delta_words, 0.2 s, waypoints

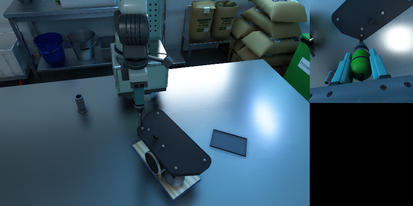R -44 455 504, 1 100 1, 16 0 -99, 36. Camera 1517, 1 69 72, 100 -2 0

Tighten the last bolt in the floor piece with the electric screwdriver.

R left 1 up 1 tipaway 0 close 10
